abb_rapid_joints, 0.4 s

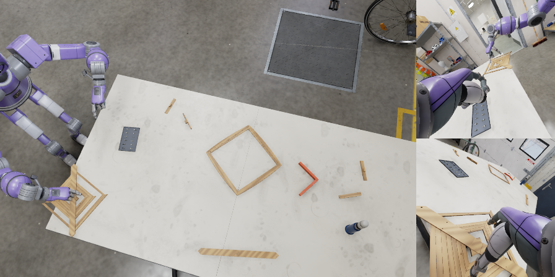R joints 81 33 -21 73 61 -82 -33, 638 -259 62, -2 -1 -100, 73 68 -2, 72, tips 15 -12 123, 15 105 124, 6 44 75, -10 40 66. L joints 67 54 -16 114 88 -75 -21, 500 192 164, 11 -18 -98, -52 83 -21, 0, tips 32 -78 95, 29 -110 122, 6 -40 64, -10 -38 59. Torso joints 328. Base. Camera 1501 -149 1689, -25 31 -92, 82 57 -3
T_ROB_R: MoveAbsJ [80.9,33.1,-20.7,72.5,60.6,-82.0,-33.0], vmax, fine, tool0;
T_ROB_R: g_MoveTo 71.8;
T_ROB_R: Set_thumb [14.7,-12.3,122.9];
T_ROB_R: Set_index [15.5,105.4,123.8];
T_ROB_R: Set_middle [5.9,43.6,74.6];
T_ROB_R: Set_ring [-10.1,39.9,66.1];
T_ROB_L: MoveAbsJ [67.5,53.9,-16.4,114.1,87.7,-75.5,-20.8], vmax, fine, tool0;
T_ROB_L: g_MoveTo 0.0;
T_ROB_L: Set_thumb [32.4,-77.7,94.6];
T_ROB_L: Set_index [28.6,-109.9,121.7];
T_ROB_L: Set_middle [5.5,-40.5,63.6];
T_ROB_L: Set_ring [-10.0,-37.9,59.0];
Set_torso [328.2];
Set_base [0.0,0.0,0.0];

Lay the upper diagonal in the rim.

T_ROB_R: MoveAbsJ [79.6,32.7,-20.7,71.6,60.4,-80.3,-34.2], vmax, fine, tool0;
T_ROB_R: g_MoveTo 51.4;
T_ROB_R: Set_thumb [15.7,3.9,123.2];
T_ROB_R: Set_index [15.3,93.0,125.0];
T_ROB_R: Set_middle [5.8,43.4,74.6];
T_ROB_R: Set_ring [-10.1,39.9,66.0];
T_ROB_L: Set_thumb [32.4,-78.1,95.1];
T_ROB_L: Set_index [28.8,-109.0,121.5];
T_ROB_L: Set_middle [5.5,-40.5,63.5];
T_ROB_L: Set_ring [-10.0,-38.0,58.9];
Set_base [0.1,0.0,0.0];
